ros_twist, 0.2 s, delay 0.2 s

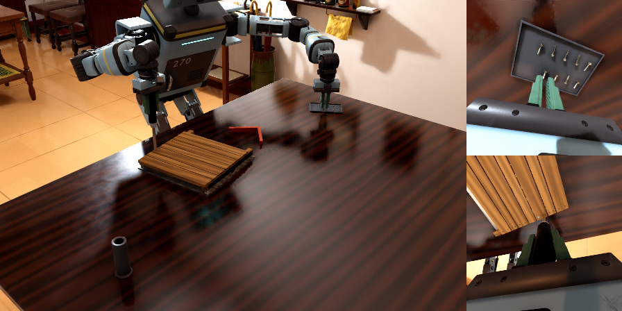R 510 -430 214, 0 0 -100, 17 -99 0, 29. L 594 399 31, 0 0 -100, 63 78 0, 9. Base. Camera 1921 -1150 920, -69 53 -50, 61 79 0

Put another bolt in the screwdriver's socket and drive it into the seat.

right_twist: {linear: {x: 0.002, y: 0.000, z: -0.001}, angular: {x: 0.00, y: 0.00, z: 0.00}}
right_gripper: {position: 0.000}
left_twist: {linear: {x: 0.000, y: 0.000, z: 0.000}, angular: {x: 0.00, y: 0.00, z: 0.00}}
left_gripper: {position: 0.009}
cmd_vel: {linear: {x: 0.000, y: 0.000}, angular: {z: 0.00}}
